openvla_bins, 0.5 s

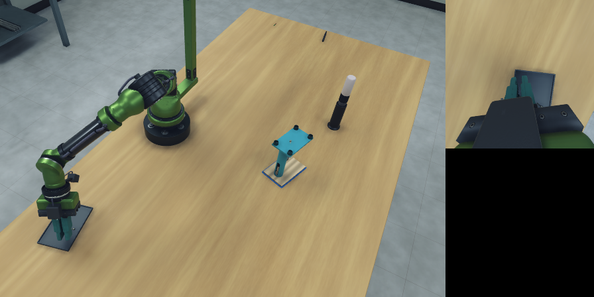R -441 238 1011, -2 92 39, -100 1 -7, 11. Camera 1724, 4 -68 -74

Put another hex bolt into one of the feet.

127 136 134 128 125 124 29
